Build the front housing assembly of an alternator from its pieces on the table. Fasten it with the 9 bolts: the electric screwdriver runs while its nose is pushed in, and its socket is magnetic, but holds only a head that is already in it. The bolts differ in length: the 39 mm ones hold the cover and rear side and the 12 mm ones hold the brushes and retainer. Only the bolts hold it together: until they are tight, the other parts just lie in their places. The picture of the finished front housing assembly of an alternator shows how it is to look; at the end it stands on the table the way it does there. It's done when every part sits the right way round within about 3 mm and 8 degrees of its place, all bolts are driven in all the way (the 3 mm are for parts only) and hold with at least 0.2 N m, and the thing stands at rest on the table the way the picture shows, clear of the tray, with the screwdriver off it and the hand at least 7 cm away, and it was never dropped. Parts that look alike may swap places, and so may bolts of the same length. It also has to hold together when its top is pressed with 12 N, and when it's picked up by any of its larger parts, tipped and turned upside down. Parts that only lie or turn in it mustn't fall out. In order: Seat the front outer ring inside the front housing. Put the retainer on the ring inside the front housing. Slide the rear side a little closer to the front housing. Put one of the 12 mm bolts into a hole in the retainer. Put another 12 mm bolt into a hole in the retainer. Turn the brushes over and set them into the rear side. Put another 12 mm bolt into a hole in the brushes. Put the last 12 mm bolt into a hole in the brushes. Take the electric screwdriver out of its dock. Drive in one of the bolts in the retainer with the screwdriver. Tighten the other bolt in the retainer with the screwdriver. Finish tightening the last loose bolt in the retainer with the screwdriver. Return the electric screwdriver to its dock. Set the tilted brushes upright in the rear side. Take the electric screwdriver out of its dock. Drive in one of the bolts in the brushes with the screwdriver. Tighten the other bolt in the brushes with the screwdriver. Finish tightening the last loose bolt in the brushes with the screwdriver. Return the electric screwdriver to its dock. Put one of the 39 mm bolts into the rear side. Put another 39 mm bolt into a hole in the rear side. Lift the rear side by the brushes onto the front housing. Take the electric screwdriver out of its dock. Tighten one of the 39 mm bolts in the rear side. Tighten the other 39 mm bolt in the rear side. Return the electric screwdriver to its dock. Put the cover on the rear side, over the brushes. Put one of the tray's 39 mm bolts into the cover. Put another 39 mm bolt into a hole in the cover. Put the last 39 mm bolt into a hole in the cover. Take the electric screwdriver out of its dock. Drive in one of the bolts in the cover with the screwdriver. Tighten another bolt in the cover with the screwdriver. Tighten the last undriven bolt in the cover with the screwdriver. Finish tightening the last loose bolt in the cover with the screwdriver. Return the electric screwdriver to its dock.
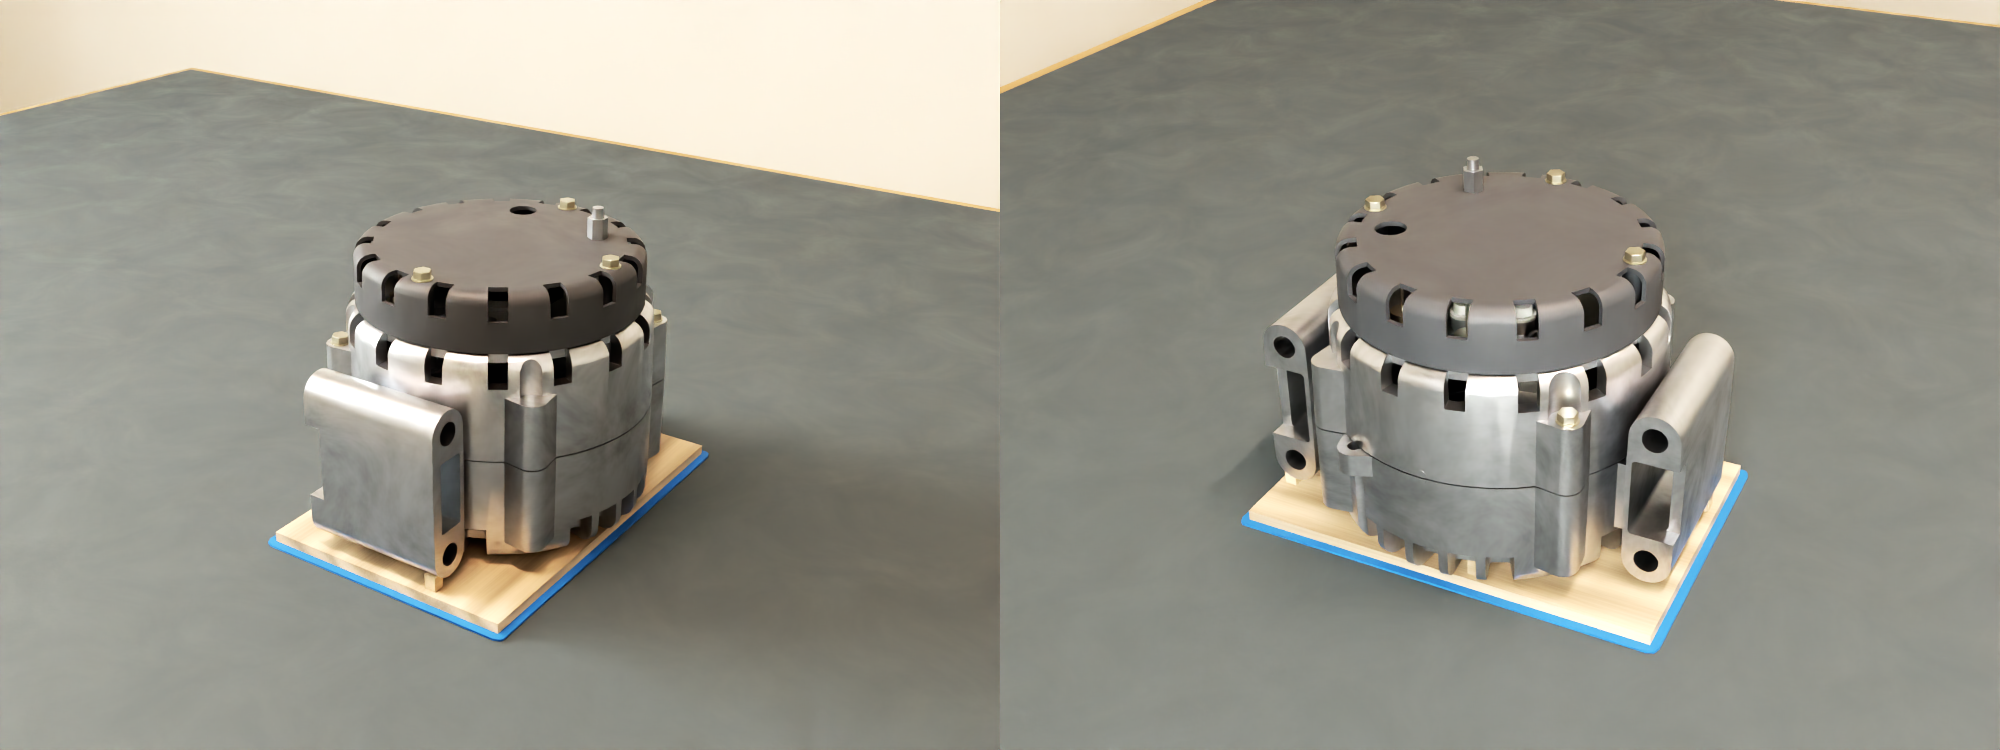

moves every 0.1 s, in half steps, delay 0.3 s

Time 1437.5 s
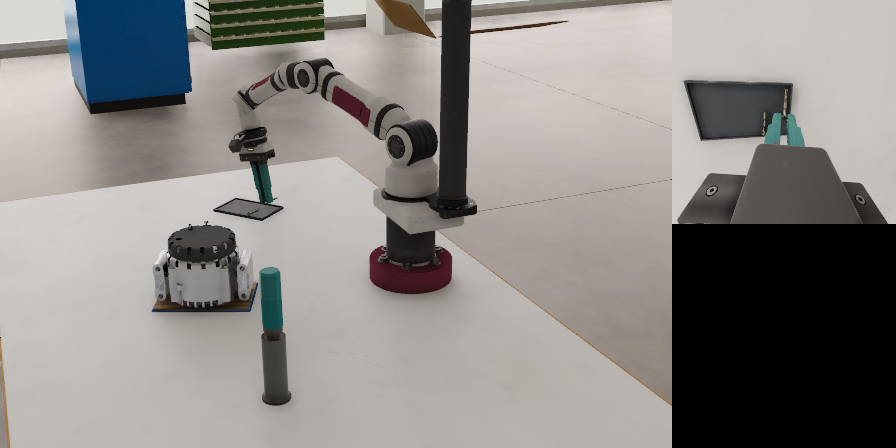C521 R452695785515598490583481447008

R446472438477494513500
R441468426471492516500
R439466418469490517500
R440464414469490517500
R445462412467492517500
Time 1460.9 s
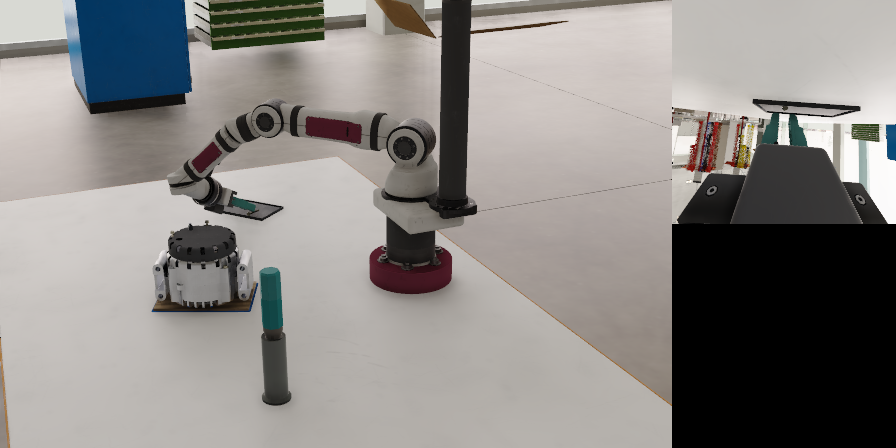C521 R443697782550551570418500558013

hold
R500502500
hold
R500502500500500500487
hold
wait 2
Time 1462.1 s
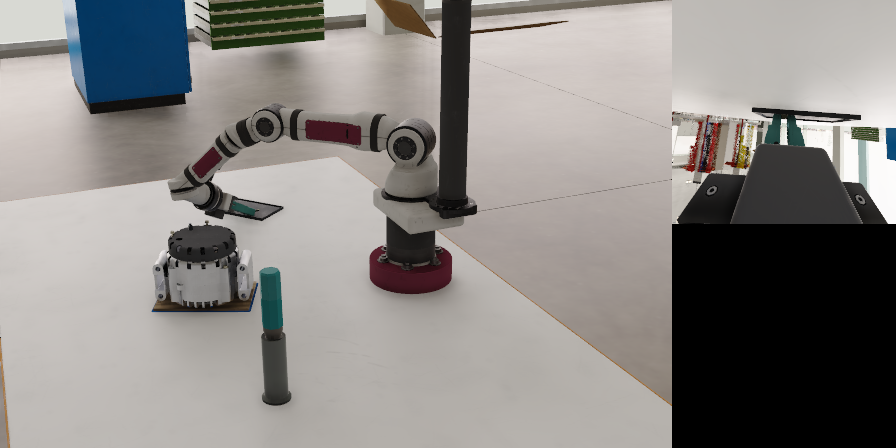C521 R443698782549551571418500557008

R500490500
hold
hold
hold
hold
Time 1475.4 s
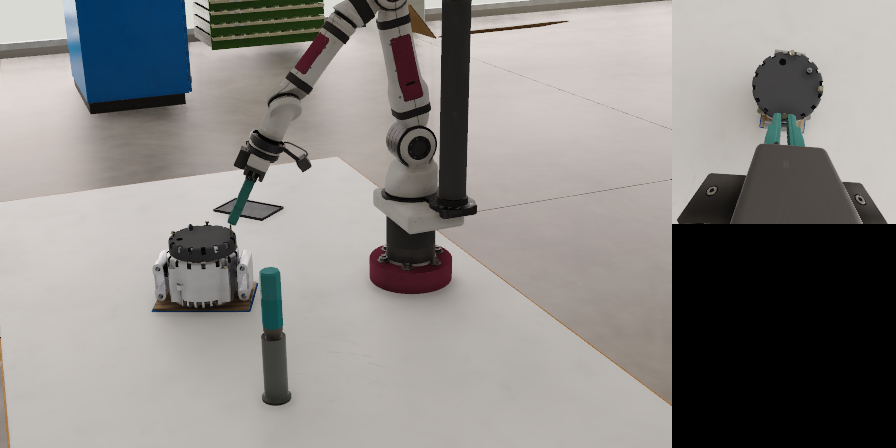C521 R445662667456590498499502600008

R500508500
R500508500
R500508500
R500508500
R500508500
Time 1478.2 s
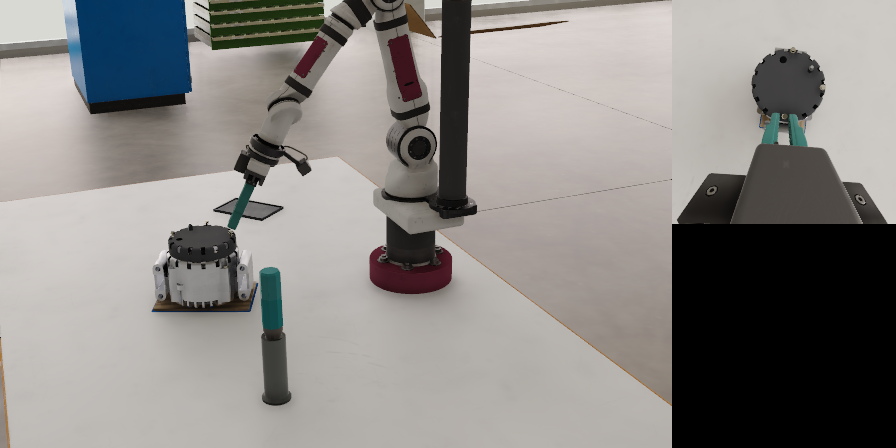C521 R445662667456590498499502600013

hold
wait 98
R497498497500500500540
R495492480501498499540
R493482460502496496539
R492474437500496494500
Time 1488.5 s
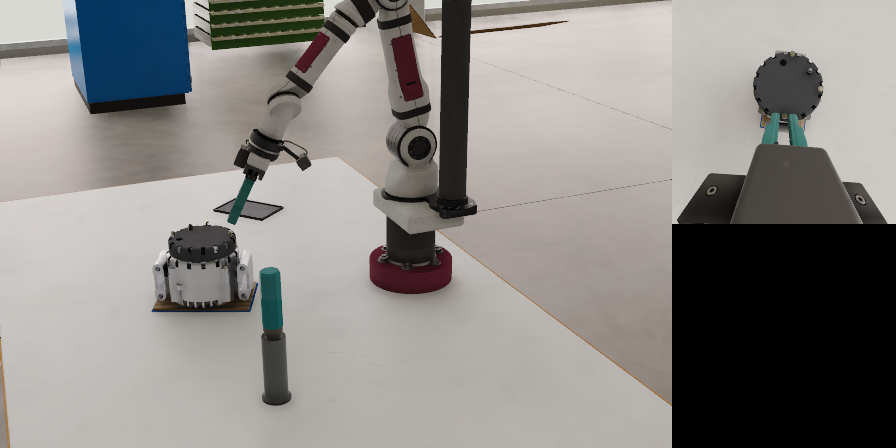C521 R445661666457590498499502600025

R490470420499494493500
R493466409500492492500
R497466405499492490500
R505466401499492490500
R510468401498492491500
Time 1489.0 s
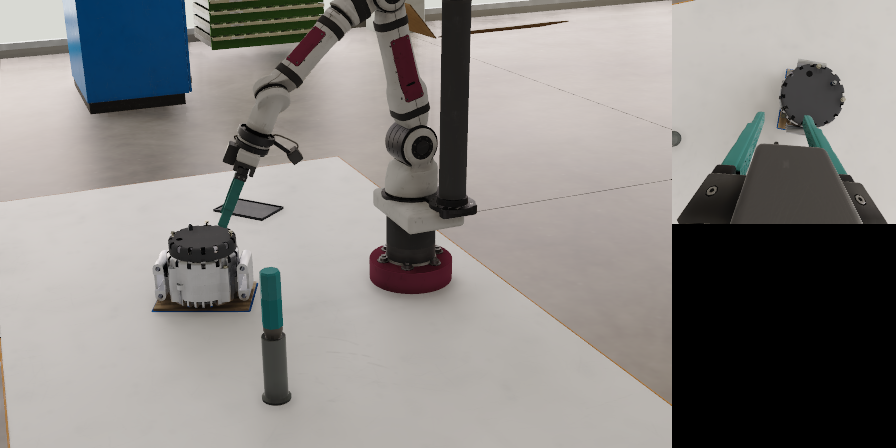C521 R443654649462592497495501600056

R517466403499492493500
R522464405500492492500
R526466406500492492500
R528470406498492491500
R533472408498492491500
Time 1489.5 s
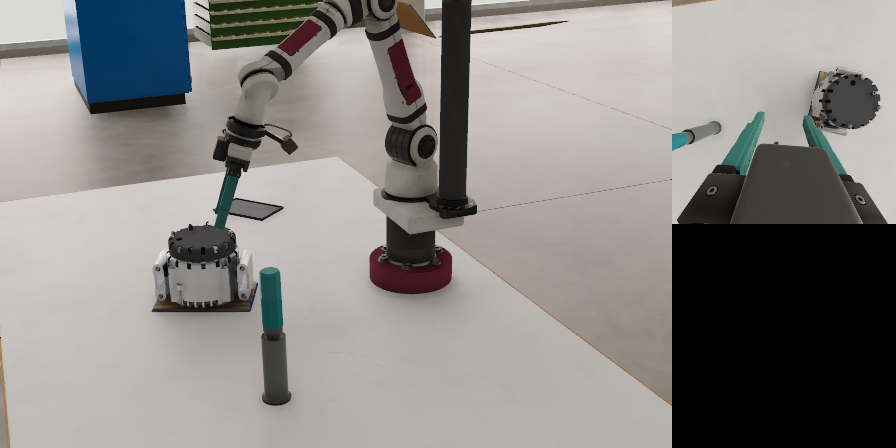C521 R446644623470595497488500599056

R540474410500492492500
R547480409500492492500
R550490409500492492500
R554506413499494493500
R556520419499494493500
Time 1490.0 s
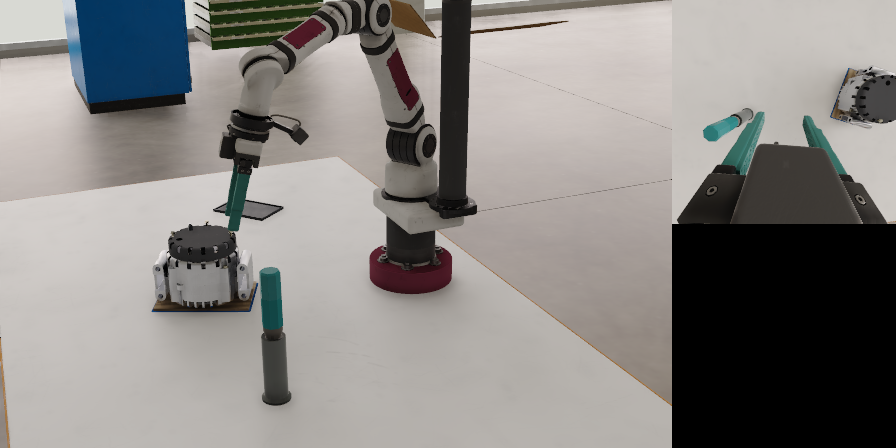C521 R456636598477597496482500598056

R552530429499494493500
R542536443500494494500
R533534459499496496500
R525526474
R513514488499498499500
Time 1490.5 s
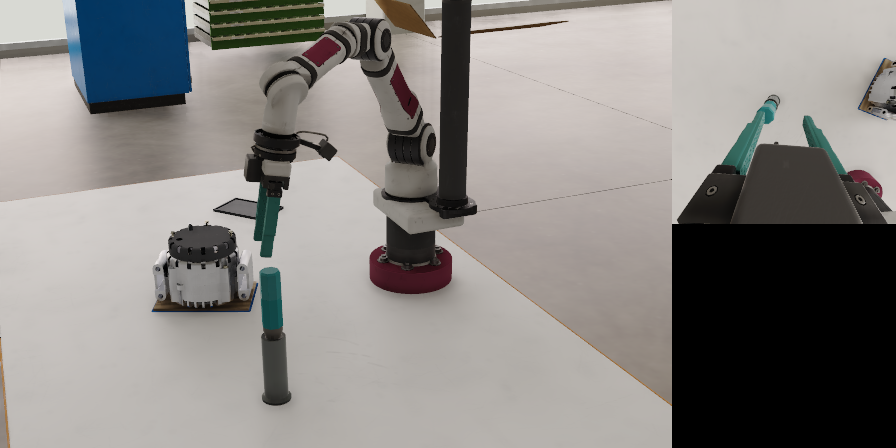C521 R470642578483599497476499597056

hold
hold
R499500499
hold
hold
hold
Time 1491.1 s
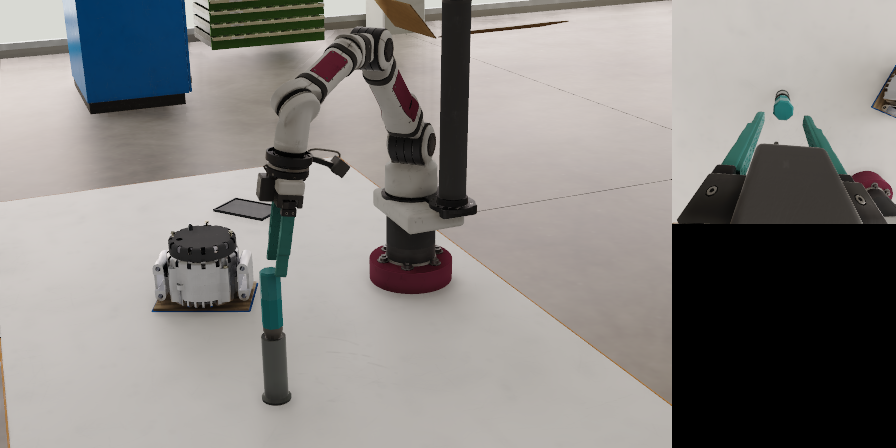C521 R473645574485599496475500597056

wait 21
R500502500
R499518499
R496540498
R493560498
R490570498
R493562498499498499500
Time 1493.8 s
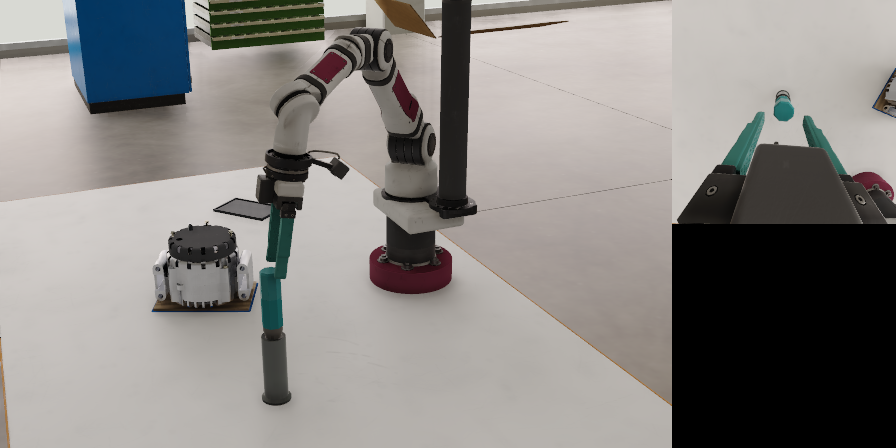C521 R473648574485599496475500597056

R493550498
R494538497
R494532497
R494520497
hold
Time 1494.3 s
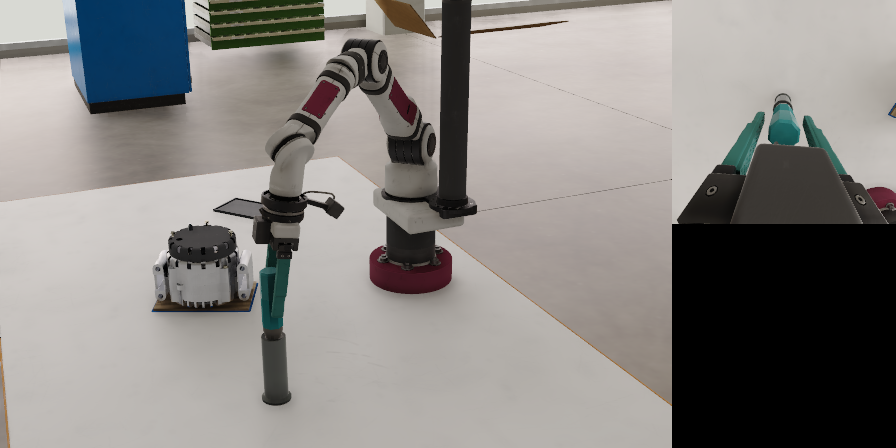C521 R470664573486599496475500597056

hold
R500498500500500500460
R500500500500500500460
R500500500500500500460
R501500499500500500460
R500500500500500500464
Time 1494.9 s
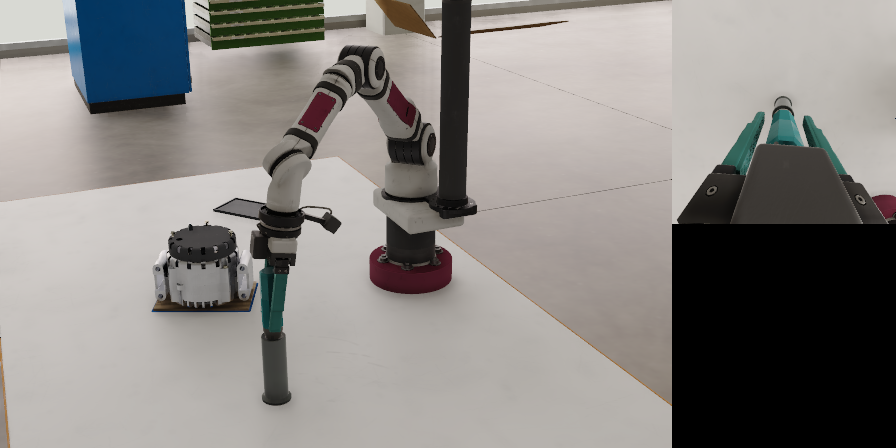C521 R470667573486599496474500597056

hold
hold
R500488500
R500474500501500501500
R500454500
R500442500
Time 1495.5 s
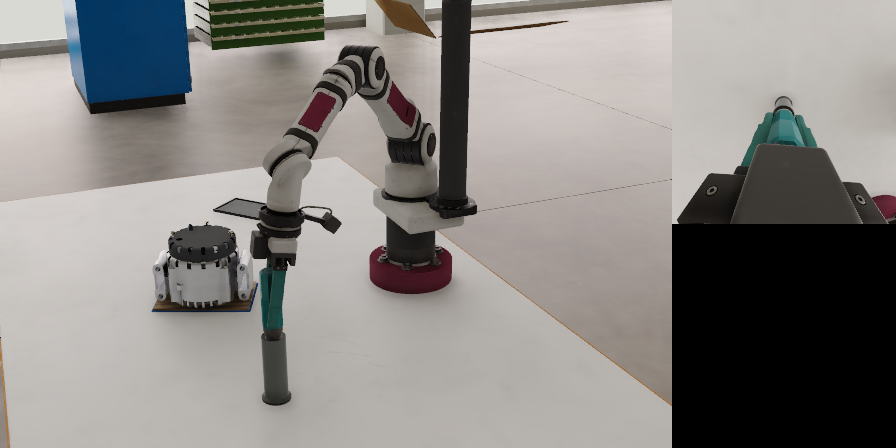C521 R470667573486599496475501597031

R499428499
R500418500
R500416500
R500422500
R501438499
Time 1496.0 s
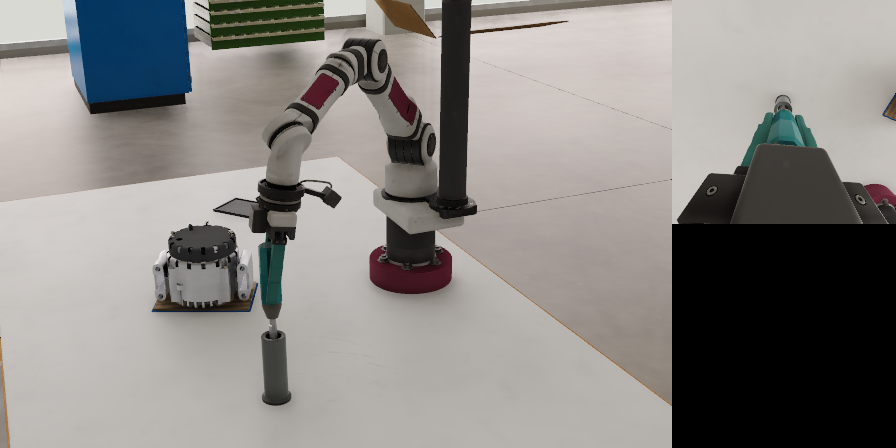C521 R470650573485599496474500597031

R501456499
R500476500
R500490500
hold
hold
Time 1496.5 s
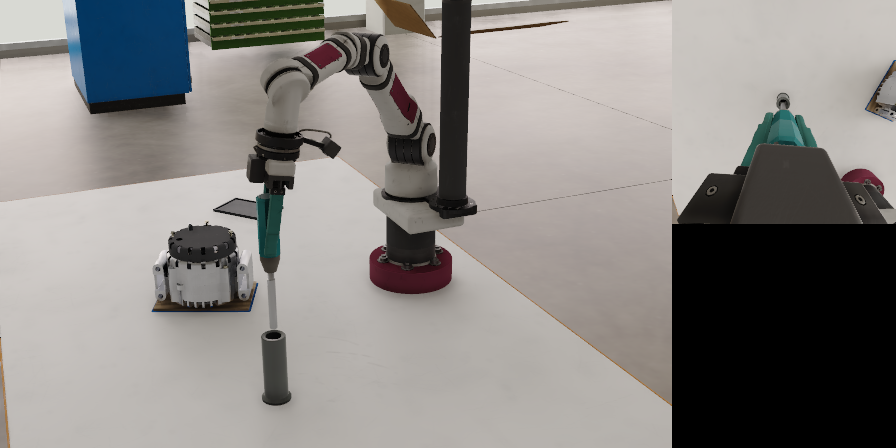C521 R470636573485599496474500597031

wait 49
R492498512
R483496532
R475494555
R468492575
R467492589501502499500
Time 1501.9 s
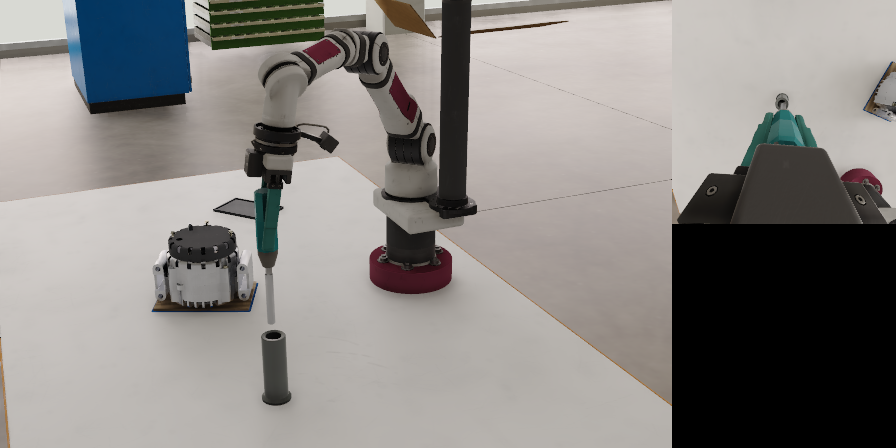C521 R467635577485599495474501597031

R467492595
R468492602
R470492603503502500500
R474492602
R477492602503502500500
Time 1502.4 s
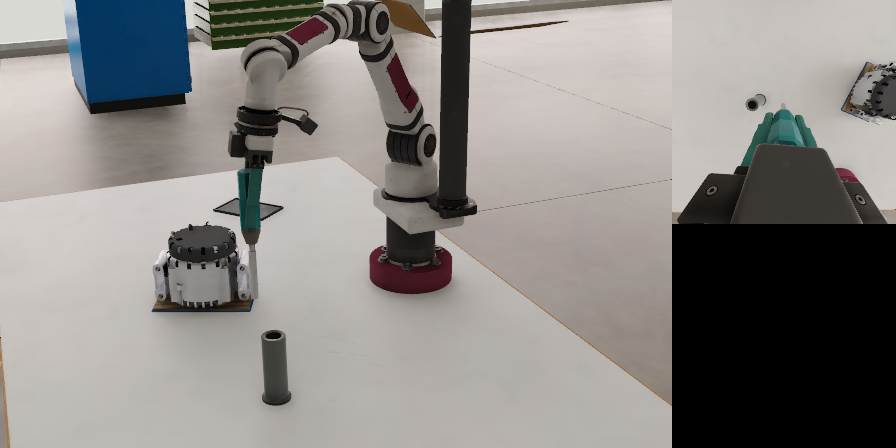C521 R459634603485599495475501597031

R478492601
R478492601503502500500
R477490602503502500500
R474488602
R472490603503502500500
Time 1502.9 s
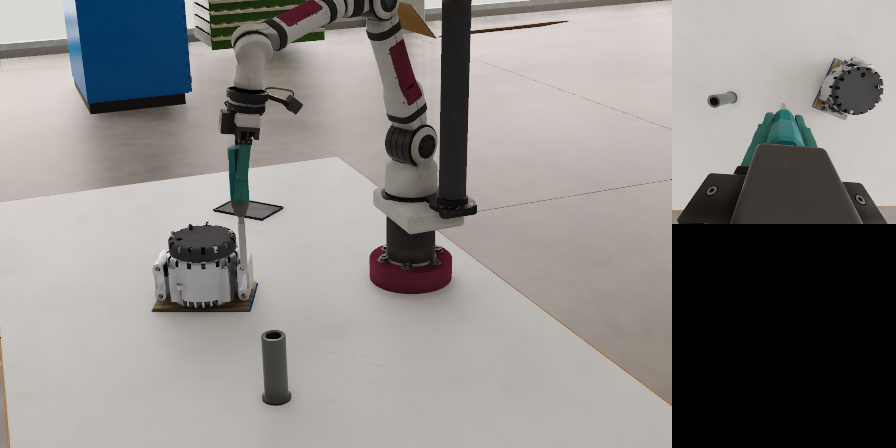C521 R453632627485599495476501597031

R468490605
R469490596503502500500
R470492586
R475494571503502500500
R482494552
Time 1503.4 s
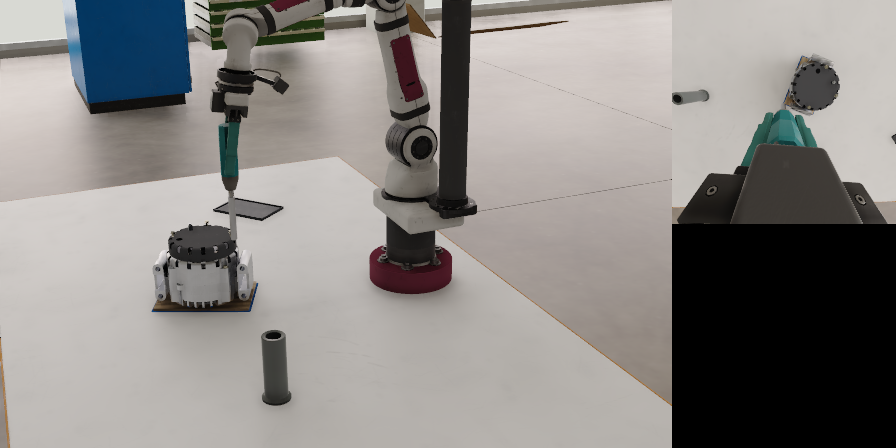C521 R446630655485599495477501597031

R489494529501502501500
hold
hold
hold
hold
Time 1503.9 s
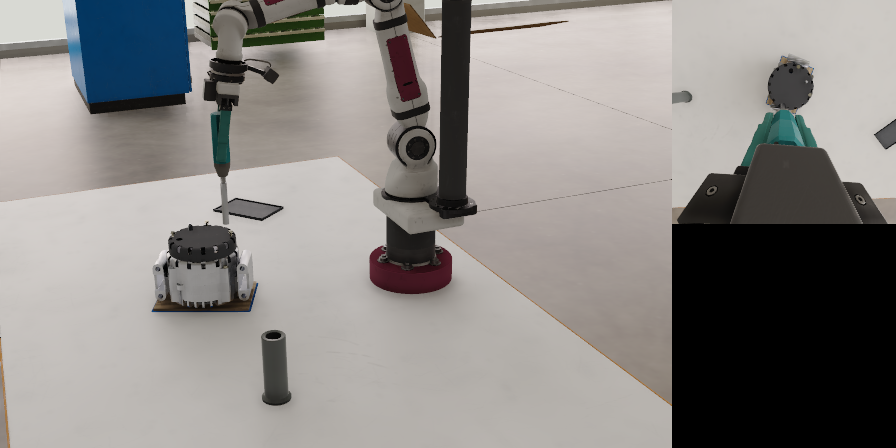C521 R442629666485599496478501598031

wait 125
R503502503
R510506505
R513510505
R508514503
R503516500
R500512500
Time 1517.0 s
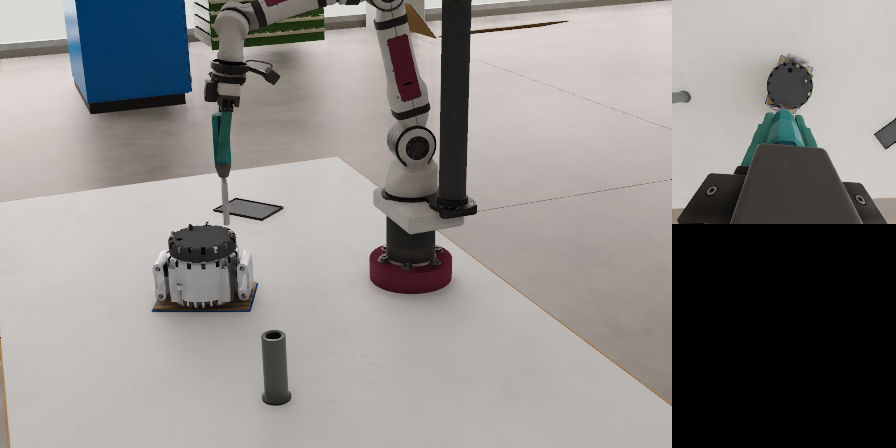C521 R443631667484599496479501598031

R500506500
R500504500
R500504500
R500504500
R500504500
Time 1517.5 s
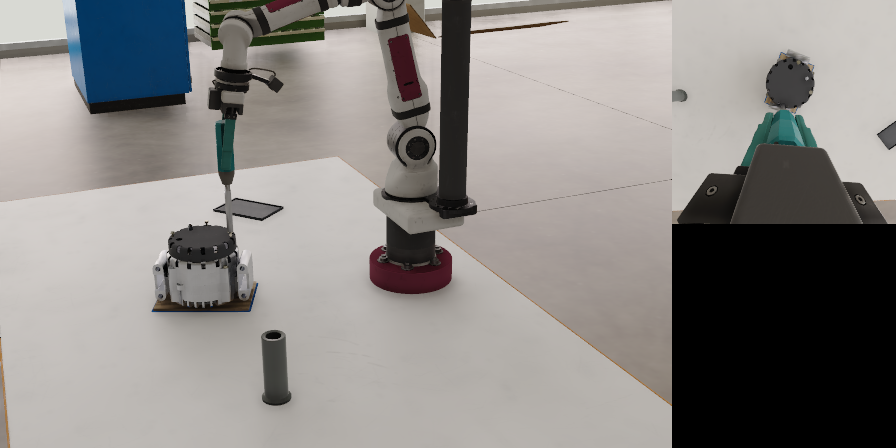C521 R444634667484599496479501598031

R500506500
R499508499
R499510499
R499510499
hold
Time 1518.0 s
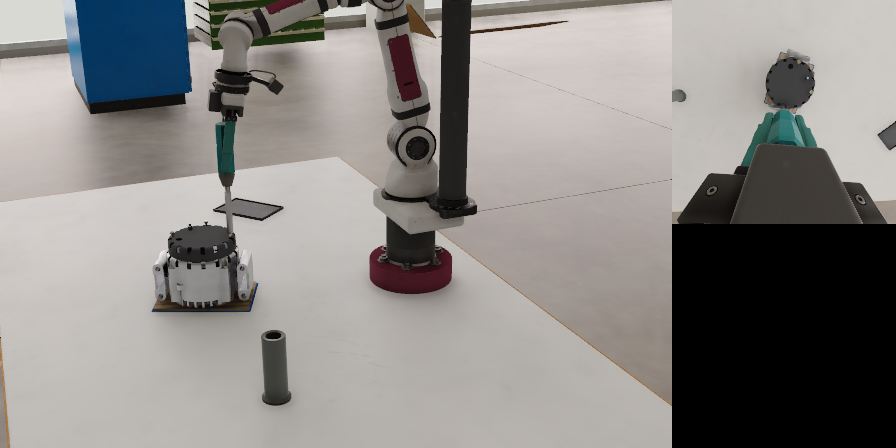C521 R443635667485599496479500598031

hold
R500506500
hold
hold
hold
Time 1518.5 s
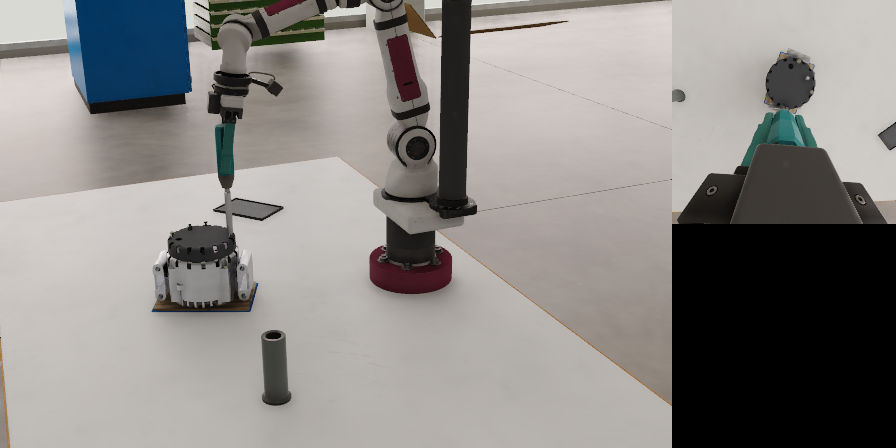C521 R443635667485599496478500598031

hold
hold
hold
hold
hold
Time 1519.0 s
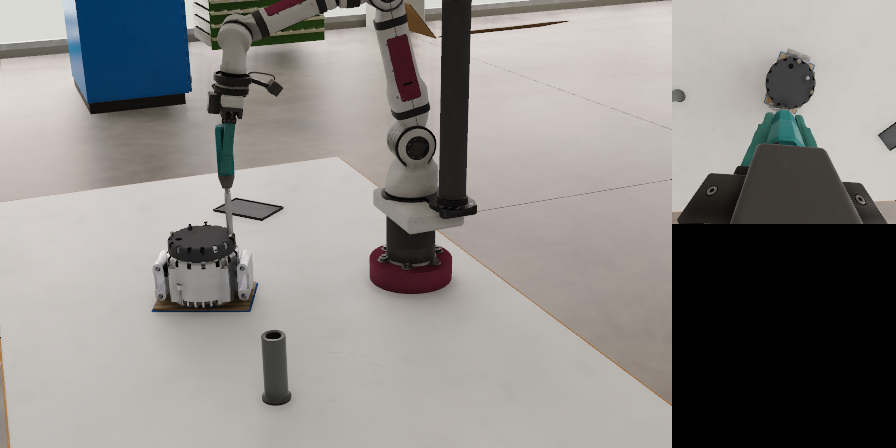C521 R443635667485599496478500598031

hold
hold
hold
hold
hold
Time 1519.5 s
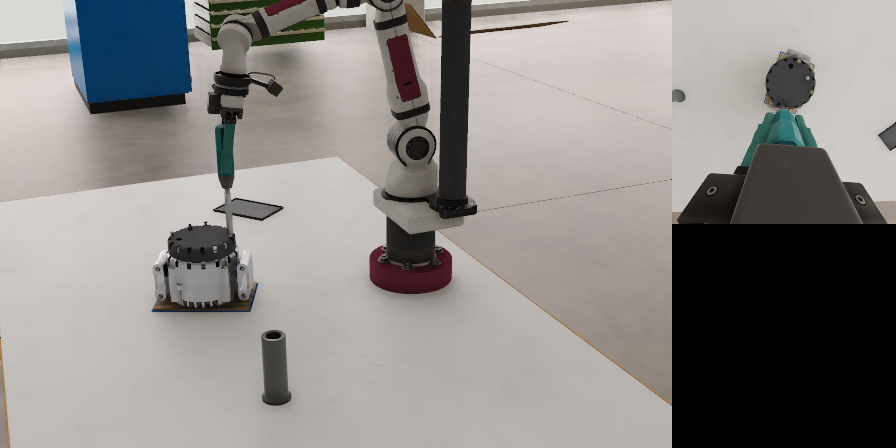C521 R443635667485599496478500598031

hold
hold
hold
hold
hold
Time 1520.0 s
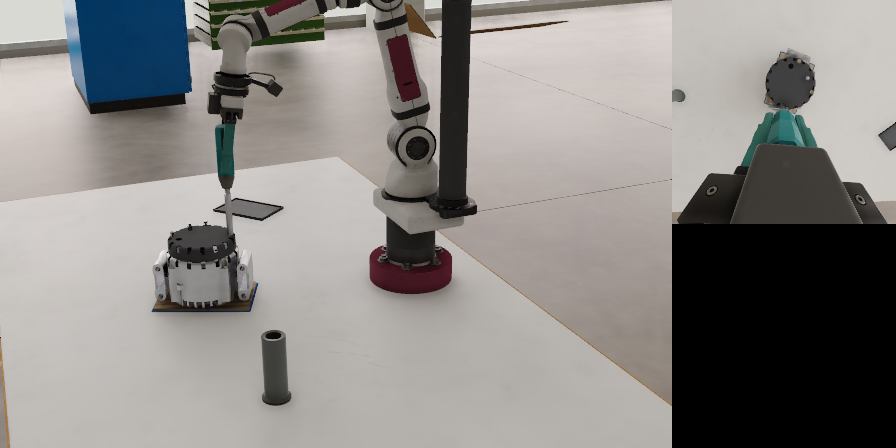C521 R443636667485599496478500598031

hold
hold
hold
hold
hold
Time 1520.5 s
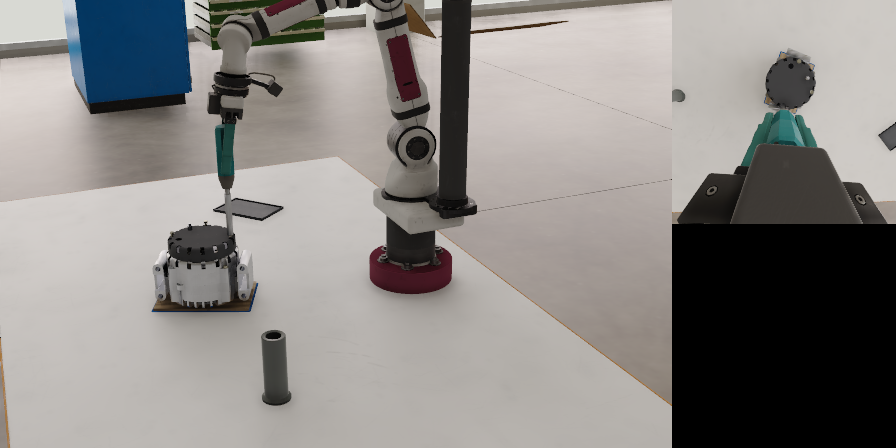C521 R443636667485599496478500598031

hold
hold
hold
hold
hold
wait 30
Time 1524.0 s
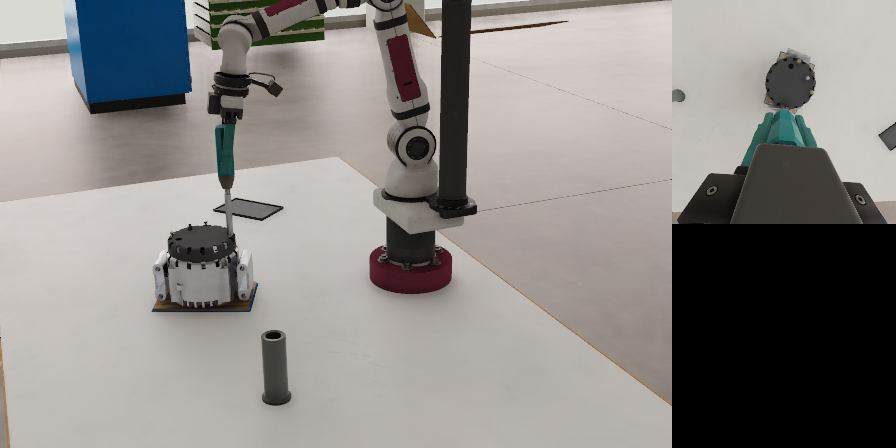C521 R443636667485599496478500598031

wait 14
R500488500
R499458501
R483444499
R458460498500502500500
R432482500500504500500
R414500500501506501500
R408510500500506503500
